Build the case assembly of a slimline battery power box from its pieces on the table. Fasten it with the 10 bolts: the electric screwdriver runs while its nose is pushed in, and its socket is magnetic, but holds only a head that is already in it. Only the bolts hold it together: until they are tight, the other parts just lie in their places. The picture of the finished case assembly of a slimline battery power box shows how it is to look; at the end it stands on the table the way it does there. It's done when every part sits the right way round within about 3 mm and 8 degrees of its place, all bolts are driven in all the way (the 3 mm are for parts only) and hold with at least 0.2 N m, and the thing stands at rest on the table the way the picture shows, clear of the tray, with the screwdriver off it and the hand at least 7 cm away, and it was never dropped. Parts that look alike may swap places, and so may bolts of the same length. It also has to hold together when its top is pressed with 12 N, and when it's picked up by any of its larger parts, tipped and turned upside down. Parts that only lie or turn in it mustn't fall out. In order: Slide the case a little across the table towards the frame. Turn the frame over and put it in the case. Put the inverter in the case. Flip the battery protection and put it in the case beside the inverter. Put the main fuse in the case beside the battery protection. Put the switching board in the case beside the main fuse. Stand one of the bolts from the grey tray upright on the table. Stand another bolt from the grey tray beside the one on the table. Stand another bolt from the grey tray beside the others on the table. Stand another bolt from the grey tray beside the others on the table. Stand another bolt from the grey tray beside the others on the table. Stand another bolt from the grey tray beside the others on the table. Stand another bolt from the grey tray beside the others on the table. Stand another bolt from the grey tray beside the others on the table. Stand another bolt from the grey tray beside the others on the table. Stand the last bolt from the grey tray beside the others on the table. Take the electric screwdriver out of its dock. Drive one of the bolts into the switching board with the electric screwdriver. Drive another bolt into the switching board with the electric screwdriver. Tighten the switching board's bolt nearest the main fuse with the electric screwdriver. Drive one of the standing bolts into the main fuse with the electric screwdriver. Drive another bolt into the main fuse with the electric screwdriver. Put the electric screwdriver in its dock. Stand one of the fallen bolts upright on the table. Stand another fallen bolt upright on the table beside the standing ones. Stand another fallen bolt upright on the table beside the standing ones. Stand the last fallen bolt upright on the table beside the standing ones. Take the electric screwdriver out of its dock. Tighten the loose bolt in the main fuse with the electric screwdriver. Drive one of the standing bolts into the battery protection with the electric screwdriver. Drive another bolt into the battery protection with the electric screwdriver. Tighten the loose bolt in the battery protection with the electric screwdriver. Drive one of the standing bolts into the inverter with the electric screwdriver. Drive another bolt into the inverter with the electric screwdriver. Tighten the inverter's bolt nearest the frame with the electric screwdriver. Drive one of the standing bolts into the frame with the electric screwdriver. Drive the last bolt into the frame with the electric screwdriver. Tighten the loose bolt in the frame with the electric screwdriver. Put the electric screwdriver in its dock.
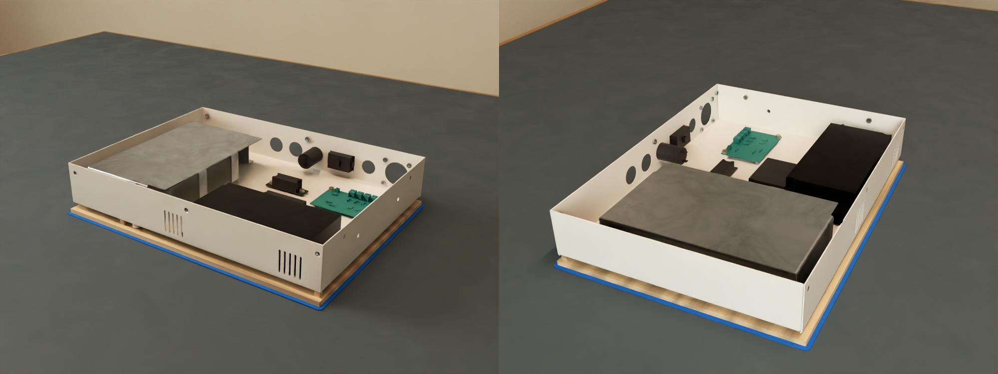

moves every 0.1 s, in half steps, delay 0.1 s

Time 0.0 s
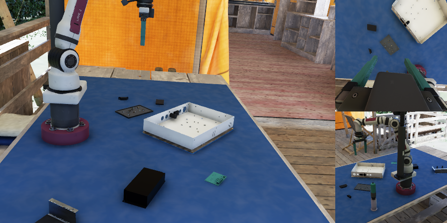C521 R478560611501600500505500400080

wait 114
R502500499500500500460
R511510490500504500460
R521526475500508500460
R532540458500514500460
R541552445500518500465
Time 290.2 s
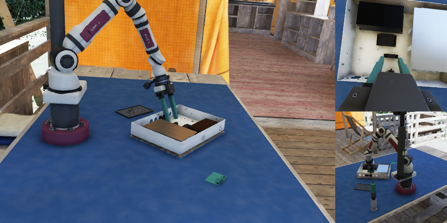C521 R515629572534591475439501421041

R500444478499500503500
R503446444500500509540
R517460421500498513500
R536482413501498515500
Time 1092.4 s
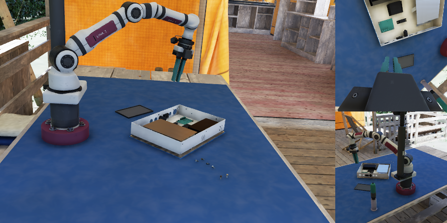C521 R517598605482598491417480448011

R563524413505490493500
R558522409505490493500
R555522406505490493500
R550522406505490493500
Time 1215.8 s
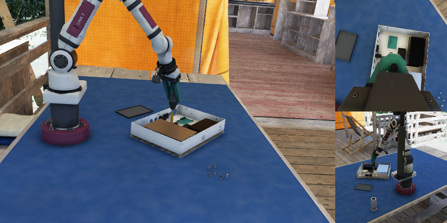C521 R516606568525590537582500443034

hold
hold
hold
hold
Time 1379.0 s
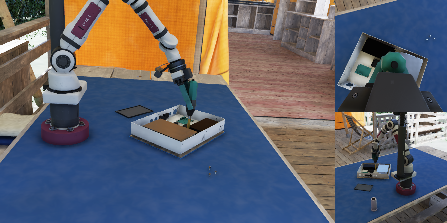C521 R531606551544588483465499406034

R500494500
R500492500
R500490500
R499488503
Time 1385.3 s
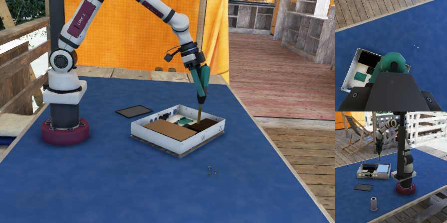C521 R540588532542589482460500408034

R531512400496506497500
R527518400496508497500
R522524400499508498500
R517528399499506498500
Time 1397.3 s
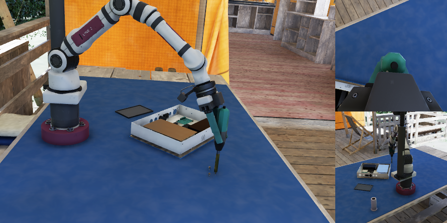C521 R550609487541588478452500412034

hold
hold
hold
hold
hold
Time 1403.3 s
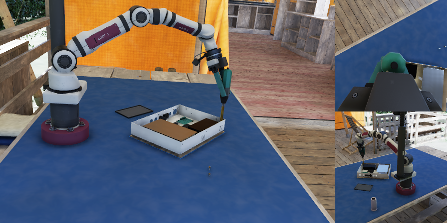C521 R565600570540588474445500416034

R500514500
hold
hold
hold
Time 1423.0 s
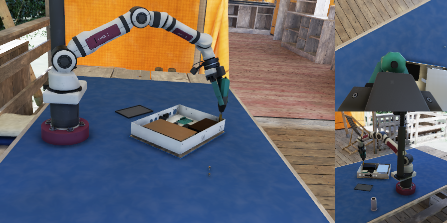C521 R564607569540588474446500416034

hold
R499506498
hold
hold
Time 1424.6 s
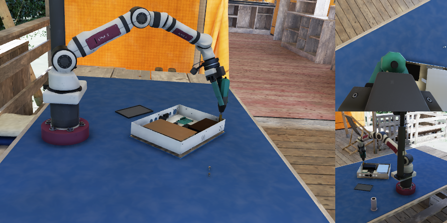C521 R564607569540588474446500416034

hold
hold
hold
hold
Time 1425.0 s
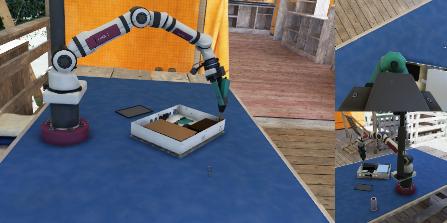C521 R564607569540588475447500415034

hold
hold
hold
hold
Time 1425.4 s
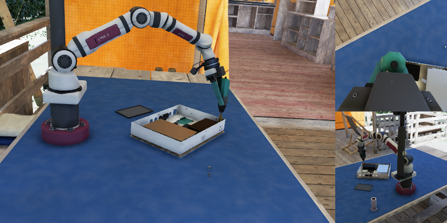C521 R564607569540588474446500416034

hold
hold
hold
R500506500
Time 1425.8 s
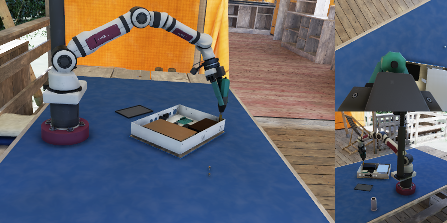C521 R564607569540588474446500416034

hold
hold
hold
hold
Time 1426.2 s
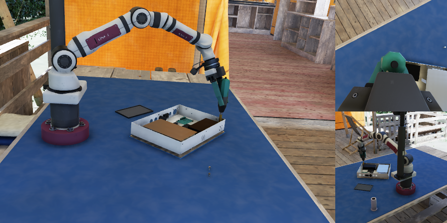C521 R564607569540588474446500416034

hold
hold
R497502499
R497500499
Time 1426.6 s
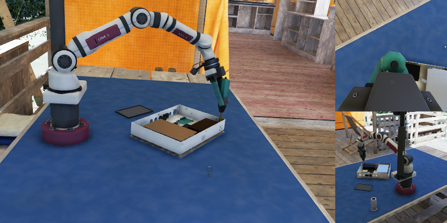C521 R564607569540588474446500416034

R499498498
R499498498
R499496498
R498494501
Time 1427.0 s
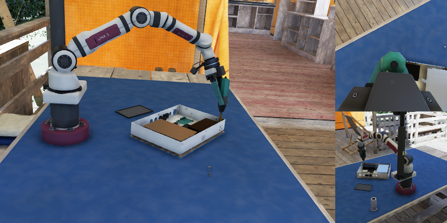C521 R564607569540588475446500416034

R498492501
R498488501
R500484500
R500484500
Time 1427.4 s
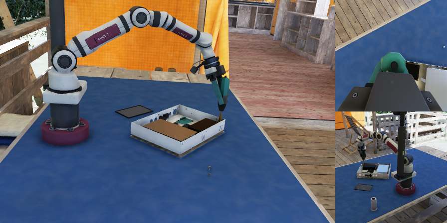C521 R564605569540588474446500416034

R500484500
R498484501
R500488500
R500492500
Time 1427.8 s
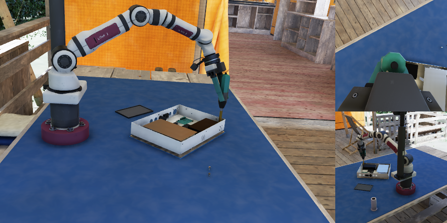C521 R564602569540588474446500416034

R500494500
hold
hold
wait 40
R501490502
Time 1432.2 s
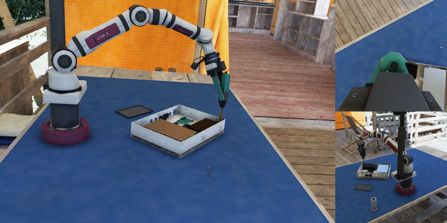C521 R564602569540588474446500416034

R501478502
R503466501
R503460501
R493466495500498500500
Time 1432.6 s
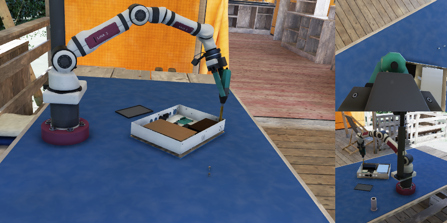C521 R565597569540588474446500416034

R478478484500496500500
R457490470500492500500
R438498458500488500500
R421498453499488503500
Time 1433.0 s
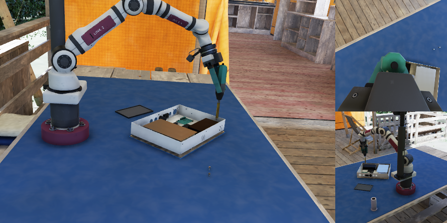C521 R558593565542588477450501413034

R411496451499488503500
R410496452499486503500
R412500456499486503500
R427514464499490503500
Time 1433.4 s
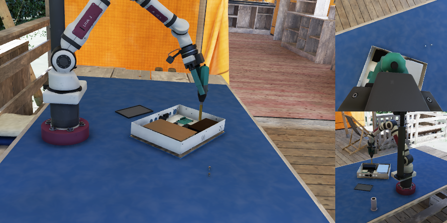C521 R539593554544588482460501408034

R449528477497494504500
R473532487497496504500
R488528495
R497516499500500500500
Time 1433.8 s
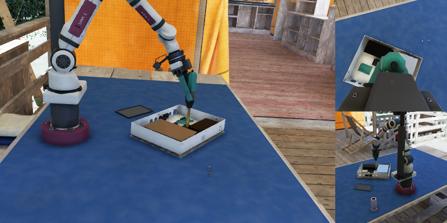C521 R530599550544588483465499406034

hold
hold
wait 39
R500506500
R500518500
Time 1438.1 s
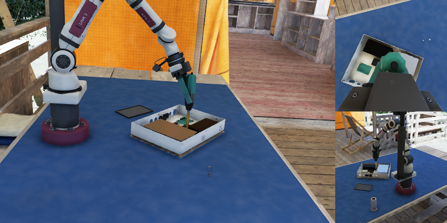C521 R530600550544588483465500406034

R504520503
R506512503
R504506503
hold
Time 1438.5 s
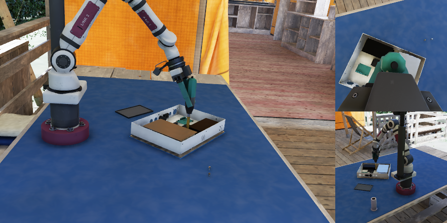C521 R531604550544588483465499406034

hold
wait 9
R501498502
R502498504
R504498503
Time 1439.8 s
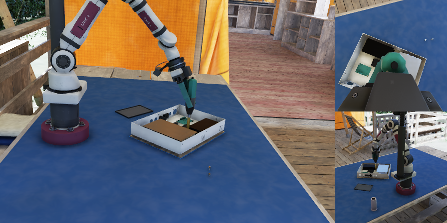C521 R531605551544588483465499406034

R503500501
R501502502
hold
R500498500
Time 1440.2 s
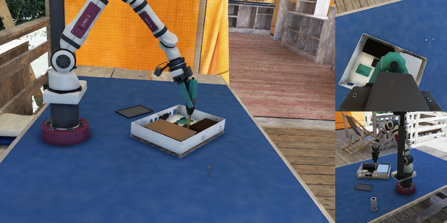C521 R531605551544588483465499406034

hold
hold
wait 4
R500498500
R500502500
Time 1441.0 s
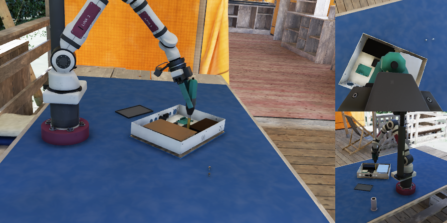C521 R531605551544588483465499406034

R498504501
hold
hold
R500500500
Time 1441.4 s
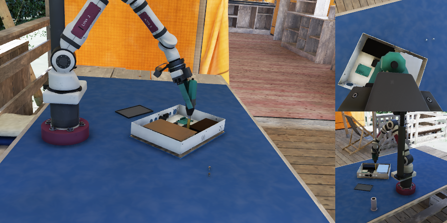C521 R531606551544588483465499406034

hold
hold
hold
hold
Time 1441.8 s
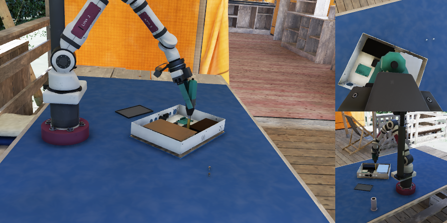C521 R531606551544588483465499406034

hold
hold
hold
R500502500
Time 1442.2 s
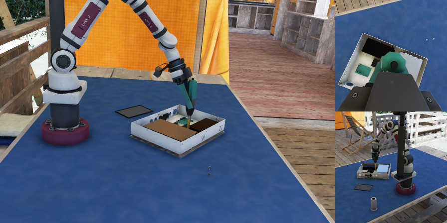C521 R531606551544588483465499406034

R500504500
R500506500
hold
R500504500
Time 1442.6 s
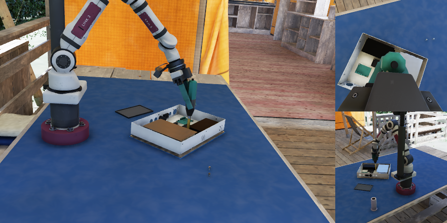C521 R531606551544588483465499406034

hold
R499504498
hold
hold
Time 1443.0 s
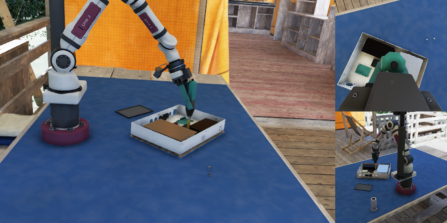C521 R531607551544588483465500406034

R500500500
R500498500
hold
hold
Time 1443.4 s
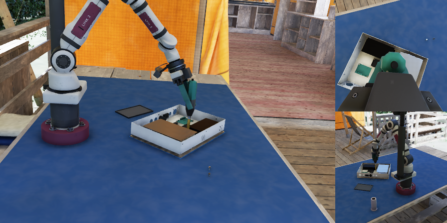C521 R531606551544588483465500406034

hold
hold
hold
hold
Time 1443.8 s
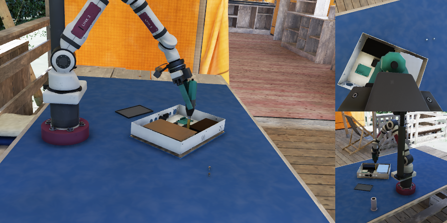C521 R531606551544588483465500406034

hold
hold
hold
R500502500
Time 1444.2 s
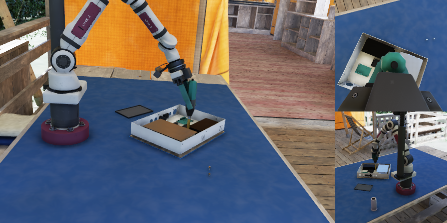C521 R531606551544588483465500406034

R500504500
R500506500
hold
hold
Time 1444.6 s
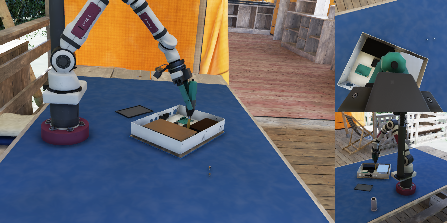C521 R531607551544588483465500406034

R500504500
hold
R500504500
hold
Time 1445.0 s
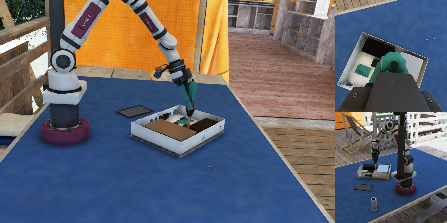C521 R531607551544588483465499406034

R500504500
hold
hold
hold
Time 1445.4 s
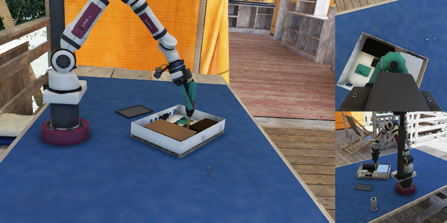C521 R531607551544588483465499406034

hold
hold
hold
hold
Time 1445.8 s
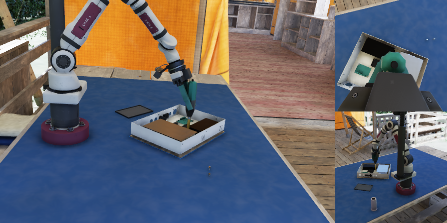C521 R531607551544588483465499406034

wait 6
R500502500
R500500500
R500498500
R498498501
R498498501
R500496500
